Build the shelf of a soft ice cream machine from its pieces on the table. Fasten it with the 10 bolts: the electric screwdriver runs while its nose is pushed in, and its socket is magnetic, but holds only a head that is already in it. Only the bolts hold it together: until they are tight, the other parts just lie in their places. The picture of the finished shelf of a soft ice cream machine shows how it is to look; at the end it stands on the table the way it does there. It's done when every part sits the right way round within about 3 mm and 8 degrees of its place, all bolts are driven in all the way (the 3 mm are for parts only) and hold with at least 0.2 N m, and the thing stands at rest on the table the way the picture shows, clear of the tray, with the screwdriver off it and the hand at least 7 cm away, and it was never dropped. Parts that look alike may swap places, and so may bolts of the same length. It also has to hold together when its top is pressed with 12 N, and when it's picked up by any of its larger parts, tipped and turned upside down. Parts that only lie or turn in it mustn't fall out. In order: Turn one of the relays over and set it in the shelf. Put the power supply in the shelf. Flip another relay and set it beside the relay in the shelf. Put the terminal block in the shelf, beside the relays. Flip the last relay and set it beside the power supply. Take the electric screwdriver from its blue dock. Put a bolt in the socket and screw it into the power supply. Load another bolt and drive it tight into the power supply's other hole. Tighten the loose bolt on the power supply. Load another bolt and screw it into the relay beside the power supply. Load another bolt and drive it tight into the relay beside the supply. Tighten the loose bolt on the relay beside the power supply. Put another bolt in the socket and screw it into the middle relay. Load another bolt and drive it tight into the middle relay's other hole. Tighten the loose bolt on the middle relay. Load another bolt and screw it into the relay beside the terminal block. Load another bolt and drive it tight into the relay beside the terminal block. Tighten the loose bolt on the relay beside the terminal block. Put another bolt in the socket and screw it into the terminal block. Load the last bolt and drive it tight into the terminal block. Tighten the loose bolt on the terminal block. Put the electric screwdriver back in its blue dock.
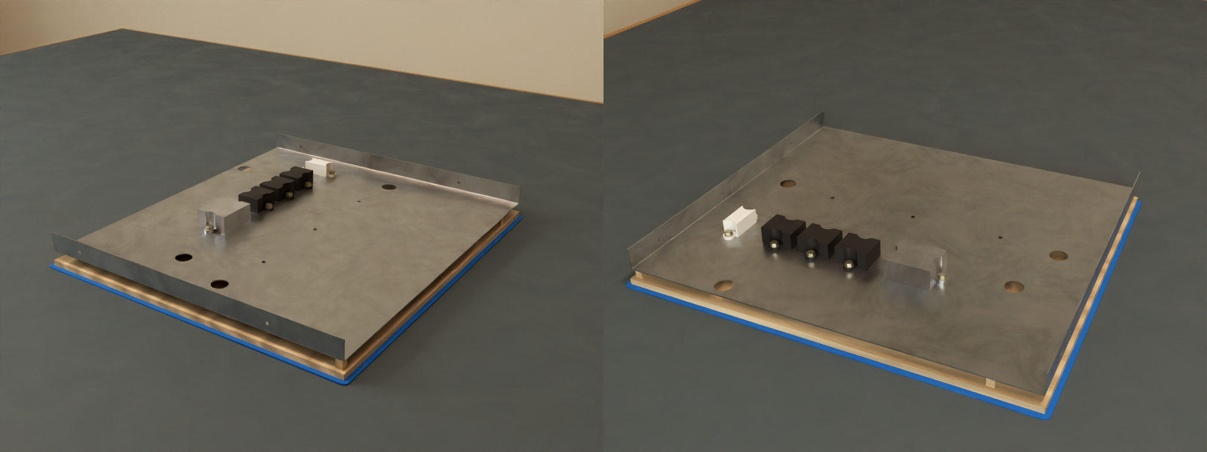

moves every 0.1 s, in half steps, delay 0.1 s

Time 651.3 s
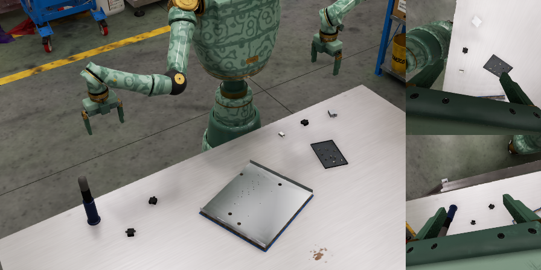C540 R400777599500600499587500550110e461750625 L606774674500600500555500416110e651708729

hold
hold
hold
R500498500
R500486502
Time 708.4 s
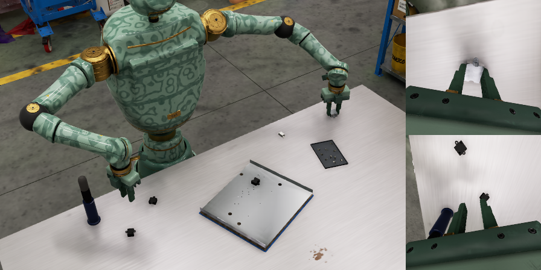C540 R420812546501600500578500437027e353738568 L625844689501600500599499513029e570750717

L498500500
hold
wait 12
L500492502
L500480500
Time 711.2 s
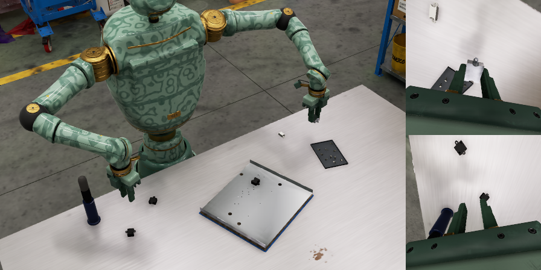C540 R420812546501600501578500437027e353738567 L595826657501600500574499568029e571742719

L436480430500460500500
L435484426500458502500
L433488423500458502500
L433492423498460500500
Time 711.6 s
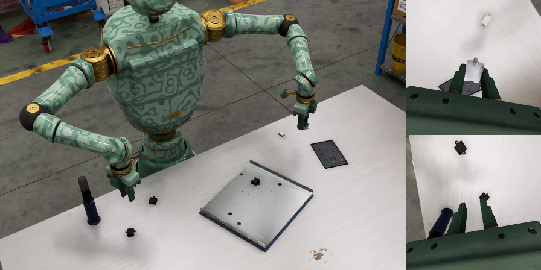C540 R420812546501600500578500437027e353738567 L581822640501600501549499587029e573746709

L433494423498460500500
L433496425500460500500
L433500423500460500500
L435504424498460500500
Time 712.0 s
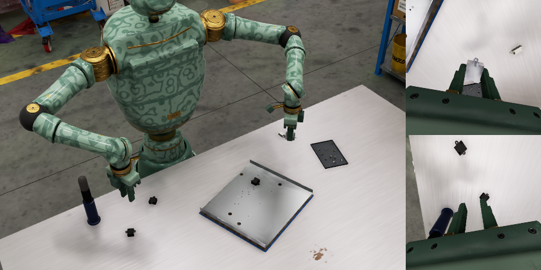C540 R420812546501600500578500437027e353738567 L568821626500600500524500597029e573751694

L435506426498460500500
L435506428500460500500
L433508427500460500500
L433508425498460500500
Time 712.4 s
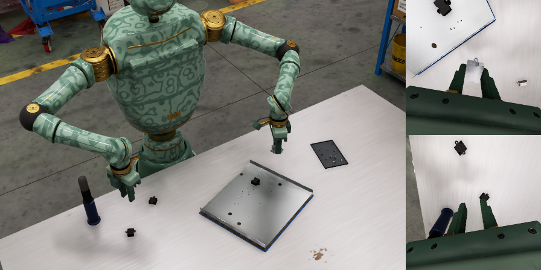C540 R420812546501600500578500437027e353738567 L552822607500600500489500599029e568758676

L433508423498460500500
L435508424498460500500
L435510424498460500500e445512422
L435512426500460500500e441500422
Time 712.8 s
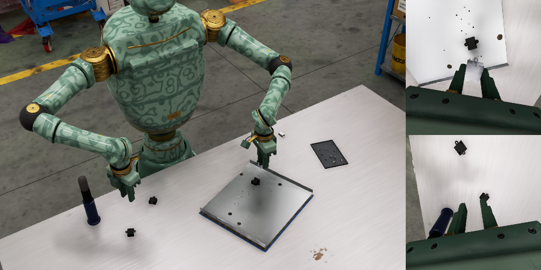C540 R420812546501600500578500437027e353738567 L537824590500600500459500591029e559763659

L435512426498462500500
L433510427498462500500e433494427
L438516434498464500500
L454528443498470500500
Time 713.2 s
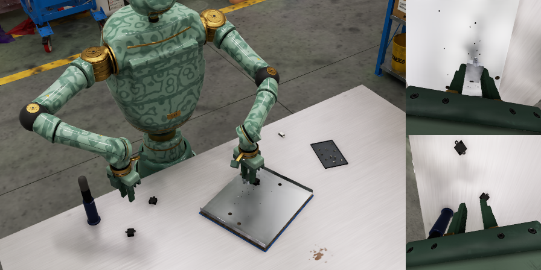C540 R420812546501600501578500437027e353738567 L522827574500600501434499575029e544763642

L468538462498480500500e444506466
L487536483498490500500
L498526496
L502514502
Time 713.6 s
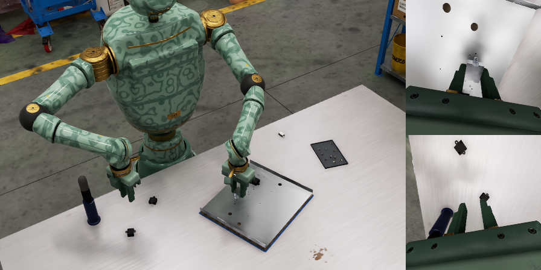C540 R420812546501600501578500437027e353738567 L514834565500600500422500563029e532764633

hold
hold
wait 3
L500498500
hold
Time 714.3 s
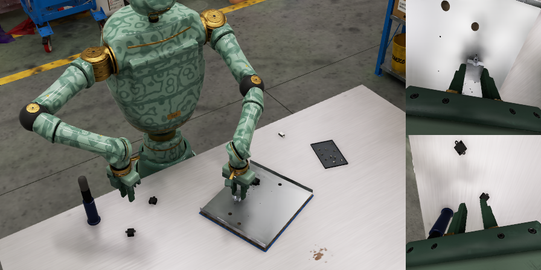C540 R420812546501600501578500437027e353738568 L515836565500600500422500563029e531765634

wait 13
L500500500
L498506500498500502500
L496512500
L496512500496500502500
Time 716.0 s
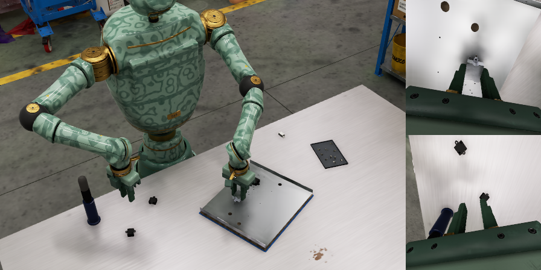C540 R420812546501600501578500437027e353738568 L515837565499600499422500563029e531765634

L496510500
L500510500
L498508500
L498506500
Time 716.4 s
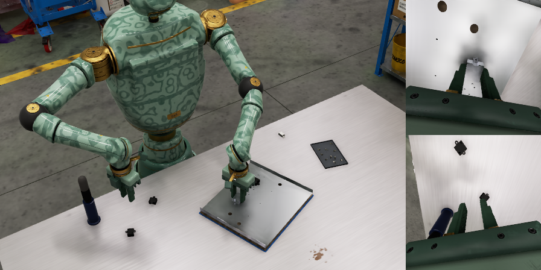C540 R420812546501600500578500437027e353738568 L514839564498600498422500563029e530767634

L498506500
L498506500
hold
hold
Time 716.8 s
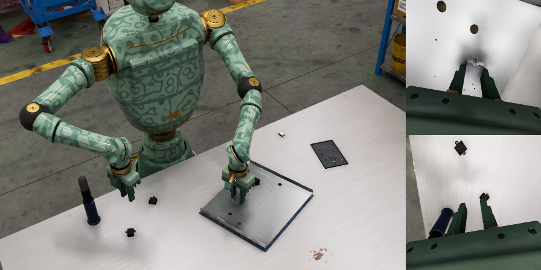C540 R420812546501600500578500437027e353738567 L514840564499600498423500563029e529767634

hold
hold
hold
hold
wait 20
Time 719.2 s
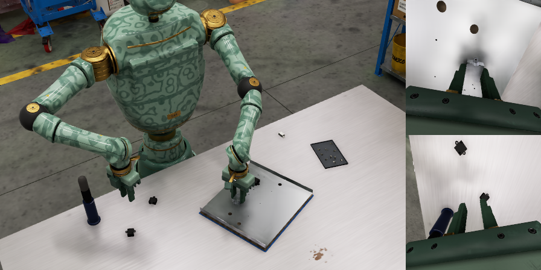C540 R420812546501600500578500437027e353738567 L514840564499600498423500563029e529767634

hold
hold
hold
hold
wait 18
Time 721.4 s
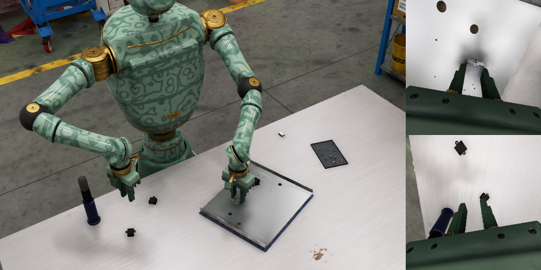C540 R420812546501600500578500437027e353738568 L514840564499600498423500563029e529767634

hold
hold
hold
hold
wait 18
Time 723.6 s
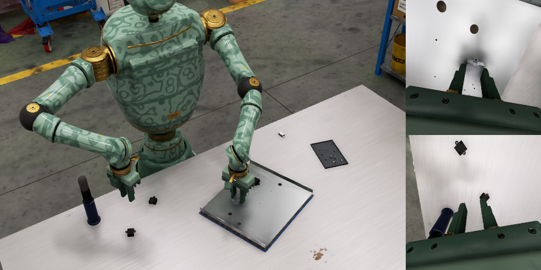C540 R420812546501600500578500437027e353738568 L514840564499600498423500563029e529767634

hold
hold
hold
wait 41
L498506500500500500514
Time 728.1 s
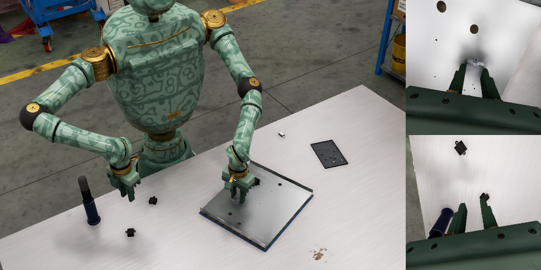C540 R420812546501600500578500437027e353738567 L514840564499600498423500563029e529767634

L498504500500500500506
R502502502500500500511 L498502500
R505504508500496500500 L500490500
R513510521500490500500 L502480500
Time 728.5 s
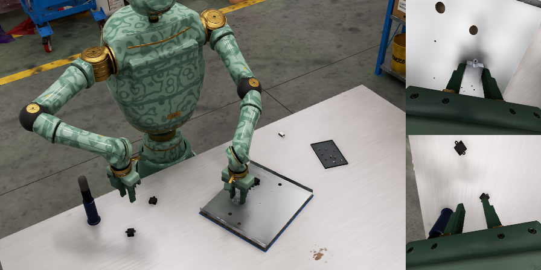C540 R420813546501600501578500438038e353738567 L514840564499600498423500563035e529767634

R522522536500482500500 L502464502
R531532546500474500500 L502454502
R538536557500470500500 L500462502
R540540563500468500500 L500474500
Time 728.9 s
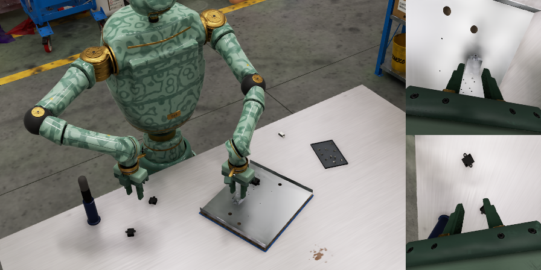C540 R426818554500600501587500451038e357740566 L514833564499600498423501563035e533764634

R542542561500468500500
R540546555500472500500 L500496500
R529550542500480500500
R516550525500488500500
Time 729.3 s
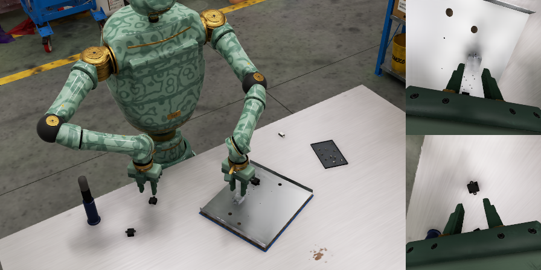C540 R435828567500600501596501471038e366746562 L514830564499600498423500563035e534762634

R507540511
R502526502
R500512500
hold
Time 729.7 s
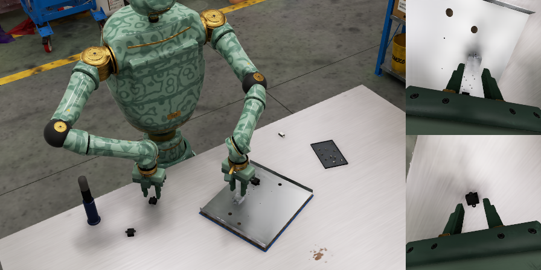C540 R436836569499600501597501475038e371751562 L514830564499600498423500563035e534762634

hold
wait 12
R500502502498498500500
R500510502
R500516502498498498500
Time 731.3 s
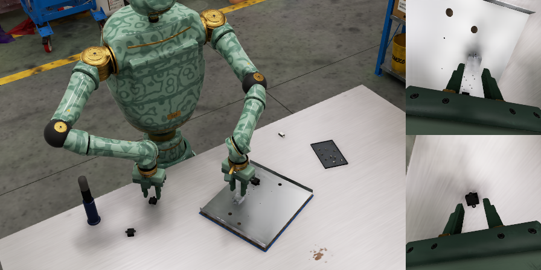C540 R436837569500600500597500475038e371751562 L514830564499600498423500563035e534762634

R498522502
R496524504500498500500
R498520502
R500514502
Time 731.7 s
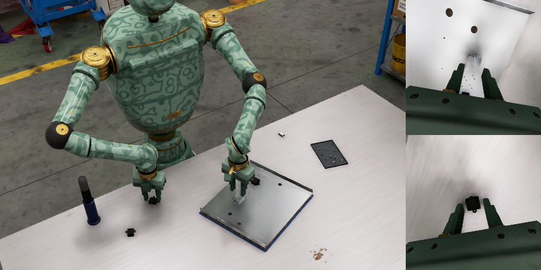C540 R436842569500600500597500477038e371754563 L514830564499600498423500563035e534762634

hold
hold
R500500500498500498495
hold
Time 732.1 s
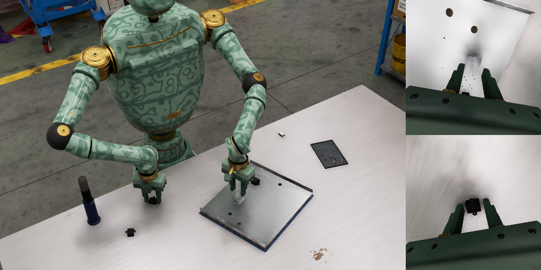C540 R436843569500600499597499477036e372755563 L514830564499600498423500563035e534762634

R498500500500500500495
hold
R500498502500500500495
hold
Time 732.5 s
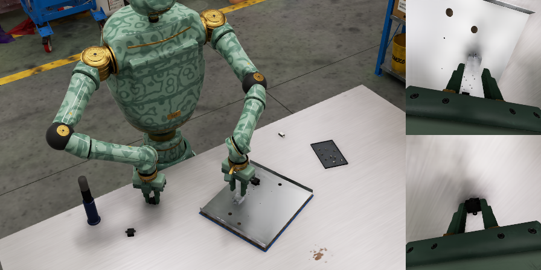C540 R436843569501600499597499477025e371755563 L514830564499600498423500563035e534762634

R500498500500500500495
hold
hold
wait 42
R500492502 L500498504498498504496
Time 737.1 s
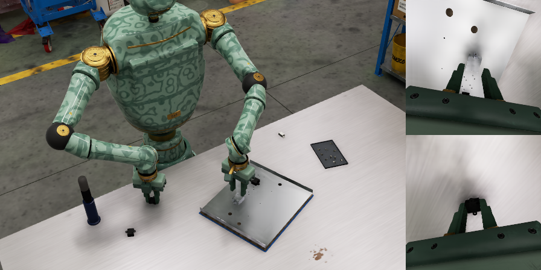C540 R436843569501600499597499477026e371755563 L514830564499600498423500563035e534762634

R500478502 L501496512493492512500
R508460505502502496500 L505494522491482521500
R525444512509508487500 L510490537486470537500
R551438521520518473500 L513486545483462549500
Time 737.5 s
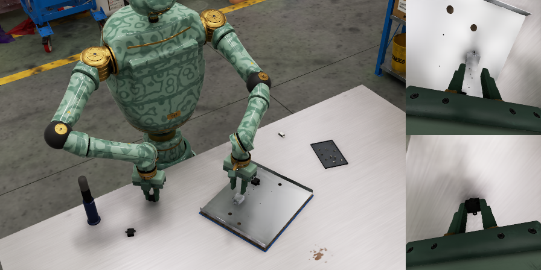C540 R436838569502600500597498476026e370753563 L514830566490599493419496558031e539765639

R578446533531526458500 L515482551484460555500
R598452539539530450500 L513478553488460559500
R606456539546532447500 L515474553490462563500
R610458539552530447500 L517474553494464566500
